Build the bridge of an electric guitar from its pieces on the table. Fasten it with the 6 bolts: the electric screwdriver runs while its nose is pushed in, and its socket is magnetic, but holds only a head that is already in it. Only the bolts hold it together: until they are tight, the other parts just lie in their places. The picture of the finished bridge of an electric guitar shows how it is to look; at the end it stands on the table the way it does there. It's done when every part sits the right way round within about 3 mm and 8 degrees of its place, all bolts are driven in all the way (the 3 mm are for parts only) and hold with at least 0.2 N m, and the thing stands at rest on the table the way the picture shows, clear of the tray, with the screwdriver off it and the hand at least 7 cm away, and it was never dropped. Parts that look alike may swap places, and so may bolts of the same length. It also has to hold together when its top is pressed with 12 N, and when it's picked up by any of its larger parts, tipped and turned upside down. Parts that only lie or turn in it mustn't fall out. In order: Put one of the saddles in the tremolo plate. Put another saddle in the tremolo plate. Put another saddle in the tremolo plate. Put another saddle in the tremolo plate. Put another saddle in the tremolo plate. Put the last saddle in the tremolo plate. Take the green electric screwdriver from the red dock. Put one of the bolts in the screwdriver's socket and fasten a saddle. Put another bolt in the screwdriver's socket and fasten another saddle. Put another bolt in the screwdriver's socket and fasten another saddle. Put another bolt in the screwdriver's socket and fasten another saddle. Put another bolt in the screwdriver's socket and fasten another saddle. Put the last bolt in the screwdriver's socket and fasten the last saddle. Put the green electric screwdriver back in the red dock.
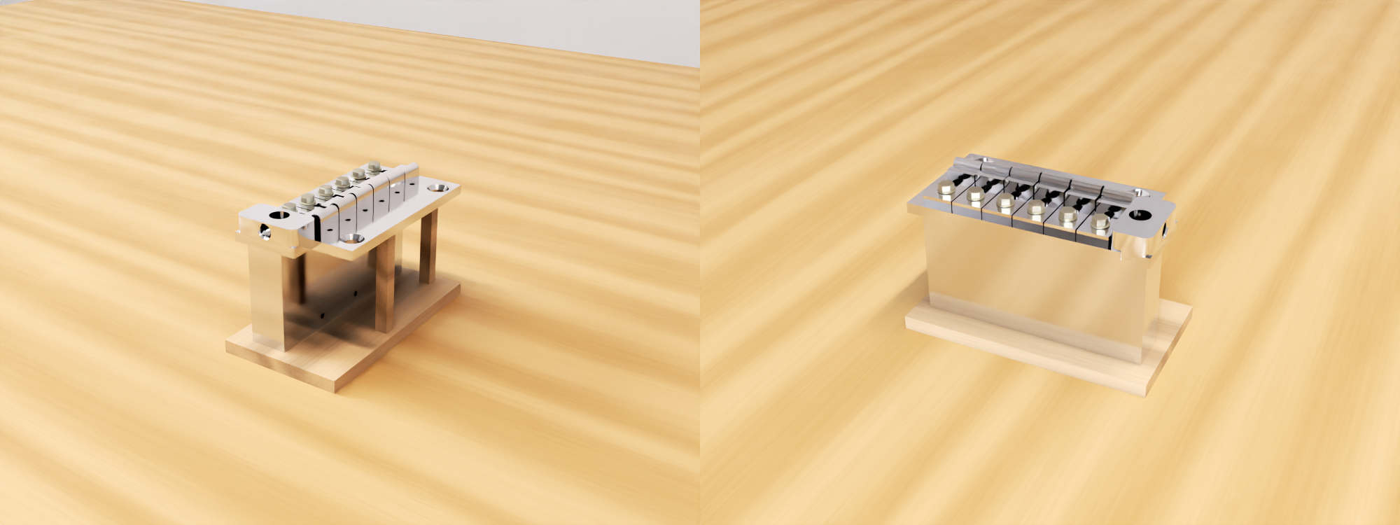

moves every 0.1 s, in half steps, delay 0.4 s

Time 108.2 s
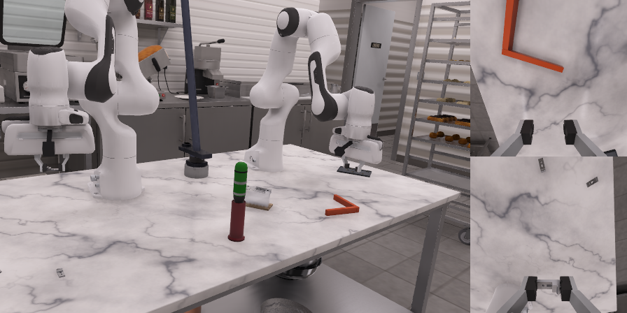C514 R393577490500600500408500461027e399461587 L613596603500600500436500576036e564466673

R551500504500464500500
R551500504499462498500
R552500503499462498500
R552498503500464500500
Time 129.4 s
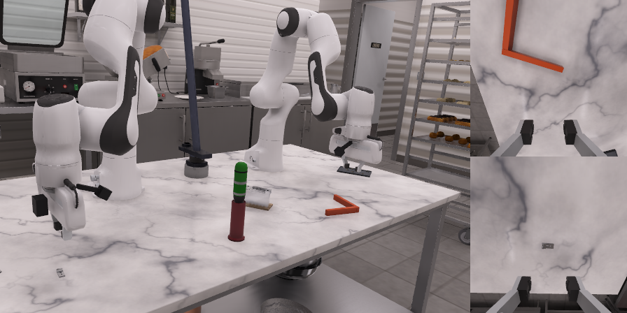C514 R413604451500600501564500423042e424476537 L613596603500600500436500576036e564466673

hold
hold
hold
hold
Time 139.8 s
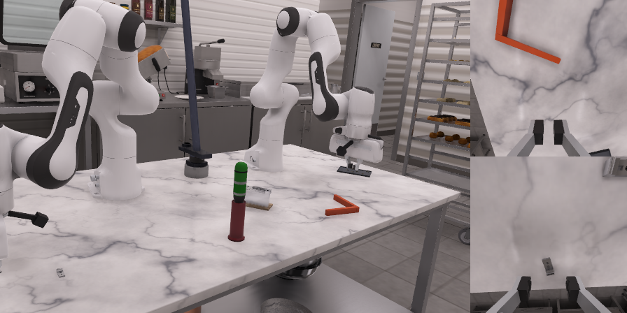C514 R378618447500600500556500417042e414487523 L616597610500600500430500571012e564465675

R502502499500534500500 L539508596501470502500
R499500498500534500500 L539508596501470502500
R500500497500536500500 L539508596502468499500
R499500498500536500500 L539510596502468499500
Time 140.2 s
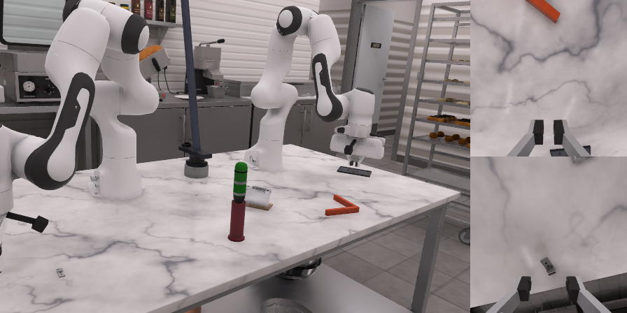C514 R378618447500600500532500405042e416488523 L623599630500600500416501554012e563464681

R502500499500534500500 L539512596500470500500
R502502499500534500500 L537512600500470500500
R499502498500536500500 L537512600502468499500
R497500497500536500500e517508496 L537510597503468500500
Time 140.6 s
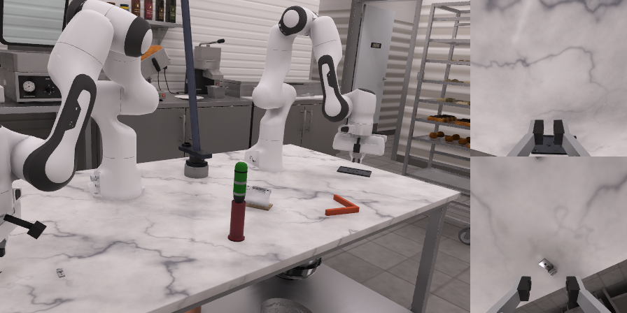C514 R378618447500600500505500400042e419489522 L631601651500600500406500533012e565463686

R502500496500534500500 L537510594501470502500
R500500497501534502500 L534510589500472500500
R499502498501534502500 L529510578502476499500
R502502499500532500500 L523508564502480499500
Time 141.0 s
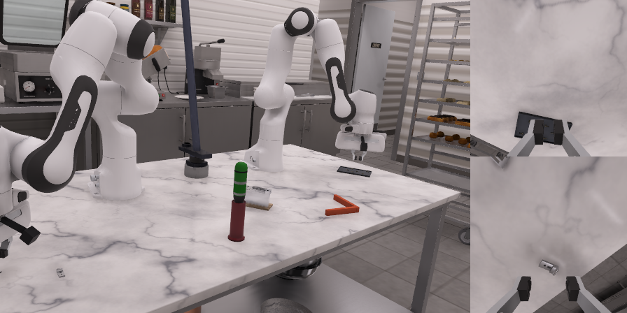C514 R378619446500600500478500402042e421490521 L640603672500600500401500510012e568464690

R503504497500528500500 L519508547502486499500
R502506499500524500500 L513508534502490499500
R500508500500520500500 L505510519500494500500
R499510498500514500500 L504508507
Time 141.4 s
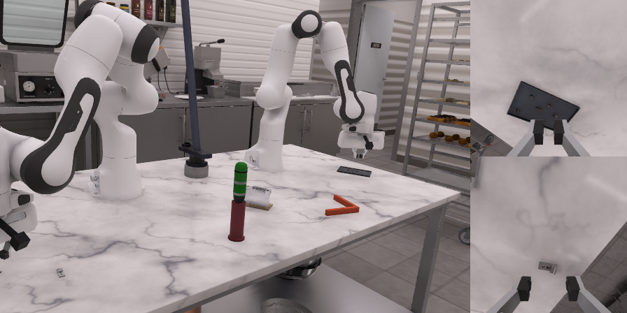C514 R378619446500600500454500411042e424492521 L646605690500600500400500491012e574465692

R499516498500508500500
R498520501
R498518501
R500514500 L500500500
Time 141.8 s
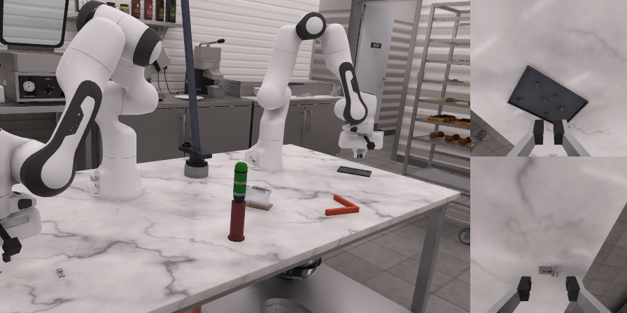C514 R378620446500600500439500421042e425493520 L648607697500600499401500484012e577467692

R500510500
R500506500
hold
hold
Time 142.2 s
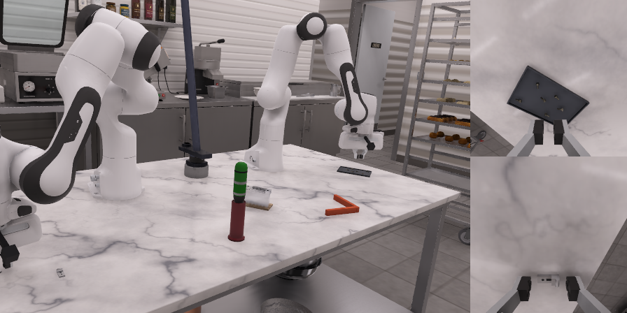C514 R378624445500600500437500422042e425496518 L648607697500600500401500484012e578467692

R500502500
hold
hold
hold
hold
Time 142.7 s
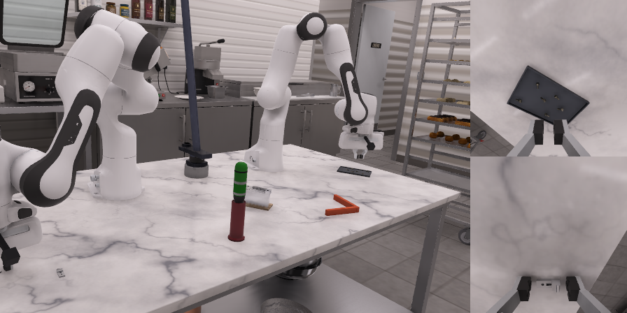C514 R378625445500600500437500422042e425497518 L648607697500600500401500484012e578467692

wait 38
R500502500500500500460
R500502500500500500460
R500500500500500500460
hold
hold
hold
